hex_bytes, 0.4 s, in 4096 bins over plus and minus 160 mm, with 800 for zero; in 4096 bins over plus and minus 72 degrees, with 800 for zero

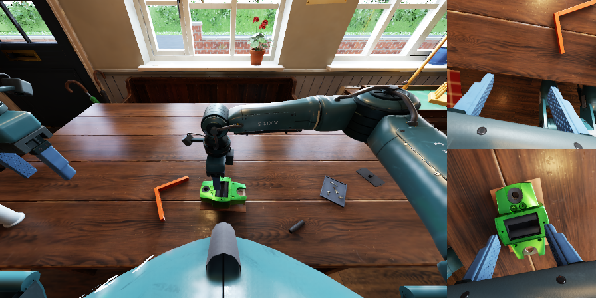R -17 391 288, 0 100 0, 7 0 100, 63. L -348 232 184, 1 100 -1, 100 -1 -7, 76. Base. Head 0 43. Camera 516, 0 68 73, 100 0 0

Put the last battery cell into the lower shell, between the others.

7FC8008008008008006C88008008008008008004F280062C800800800
